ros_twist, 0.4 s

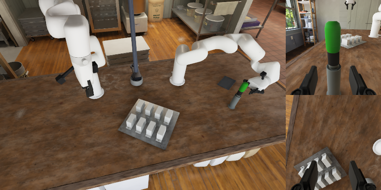R 421 -298 1133, 2 -9 -100, -94 -34 1, 55. L 390 673 902, 25 -97 0, -97 -25 0, 56. Camera 989 -172 1624, -68 16 -71, 22 98 0

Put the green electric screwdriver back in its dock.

finished: true
